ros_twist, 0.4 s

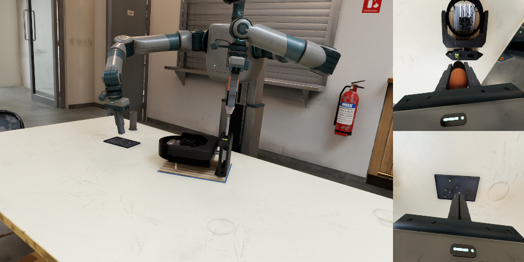R 632 -229 55, -20 3 -98, 6 -100 -5, 2. L 597 334 287, 0 -2 -100, -84 -55 1, 35. Base. Camera 1597 917 475, -78 -57 -26, -60 79 8

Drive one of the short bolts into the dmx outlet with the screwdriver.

right_twist: {linear: {x: 0.011, y: 0.021, z: 0.078}, angular: {x: 0.43, y: -0.28, z: 0.98}}
right_gripper: {position: 0.000}
left_twist: {linear: {x: 0.017, y: -0.157, z: 0.003}, angular: {x: -0.24, y: 0.00, z: 0.01}}
left_gripper: {position: 0.025}
cmd_vel: {linear: {x: 0.000, y: 0.000}, angular: {z: 0.000}}
